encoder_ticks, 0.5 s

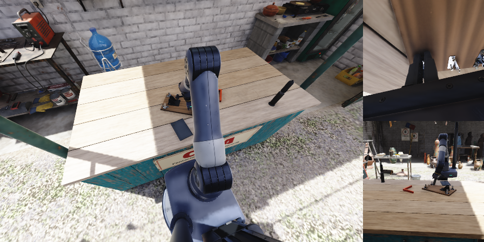R joints 8 51 84 -22 50 116, 518 -128 790, -9 -28 -96, 95 -32 0, 6. Torso joints 455. Base. Camera 9 131 1469, 54 -18 -82, -31 -95 0
2138,2629,3002,1799,2617,3365,6,455,0,0,2048

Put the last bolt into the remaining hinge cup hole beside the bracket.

2138,2628,3001,1800,2619,3364,21,455,0,0,2048
